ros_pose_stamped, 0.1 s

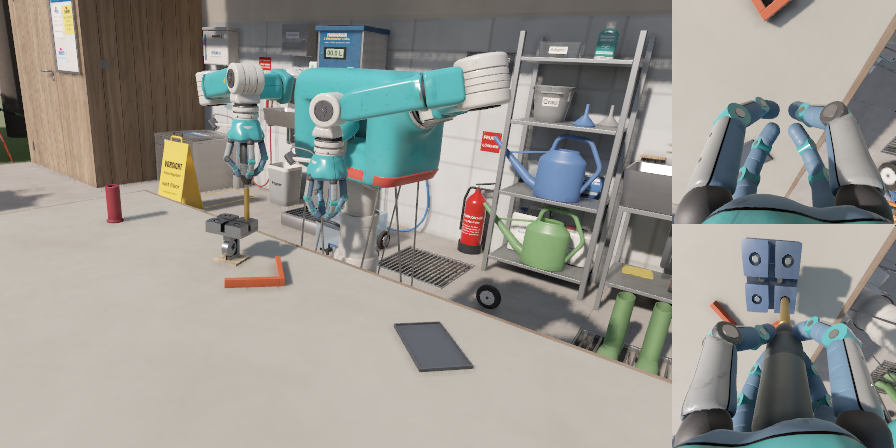R 434 29 224, -1 0 -100, -96 29 1, 24, tips 0 -18 122, 19 0 122, 0 19 122, -19 0 123. L 392 269 179, 0 0 -100, -34 -94 0, 16, tips 0 15 123, 15 0 123, 0 -15 123, -15 0 123. Base. Camera 1041 986 470, -66 -69 -31, -73 68 6
right_pose: {position: {x: 0.4340, y: 0.0288, z: 0.2238}, orientation: {x: 0.598, y: -0.802, z: -0.003, w: 0.002}}
right_gripper: {position: 0.0241}
right_thumb: {thumb_x: 0.0000, thumb_y: -0.0183, thumb_z: 0.1216}
right_index: {index_x: 0.0190, index_y: 0.0000, index_z: 0.1224}
right_middle: {middle_x: 0.0000, middle_y: 0.0192, middle_z: 0.1218}
right_ring: {ring_x: -0.0185, ring_y: 0.0000, ring_z: 0.1227}
left_pose: {position: {x: 0.3916, y: 0.2691, z: 0.1787}, orientation: {x: 0.985, y: -0.173, z: 0.001, w: 0.001}}
left_gripper: {position: 0.0164}
left_thumb: {thumb_x: 0.0000, thumb_y: 0.0149, thumb_z: 0.1230}
left_index: {index_x: 0.0149, index_y: 0.0000, index_z: 0.1235}
left_middle: {middle_x: 0.0000, middle_y: -0.0149, middle_z: 0.1234}
left_ring: {ring_x: -0.0151, ring_y: 0.0000, ring_z: 0.1228}
base: {forward: 0.0000, left: 0.0000, turn_left: 0.000}

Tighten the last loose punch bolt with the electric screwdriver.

right_pose: {position: {x: 0.4335, y: 0.0283, z: 0.2159}, orientation: {x: 0.598, y: -0.801, z: -0.005, w: 0.001}}
right_gripper: {position: 0.0094}
right_thumb: {thumb_x: 0.0000, thumb_y: 0.0124, thumb_z: 0.0989}
right_index: {index_x: -0.0239, index_y: 0.0000, index_z: 0.0834}
right_middle: {middle_x: 0.0000, middle_y: -0.0217, middle_z: 0.0858}
right_ring: {ring_x: 0.0247, ring_y: 0.0000, ring_z: 0.0831}
left_pose: {position: {x: 0.3921, y: 0.2691, z: 0.1786}, orientation: {x: 0.985, y: -0.173, z: 0.001, w: 0.001}}
left_gripper: {position: 0.0163}
left_thumb: {thumb_x: 0.0000, thumb_y: 0.0150, thumb_z: 0.1230}
left_index: {index_x: 0.0154, index_y: 0.0000, index_z: 0.1236}
left_middle: {middle_x: 0.0000, middle_y: -0.0152, middle_z: 0.1236}
left_ring: {ring_x: -0.0151, ring_y: 0.0000, ring_z: 0.1227}
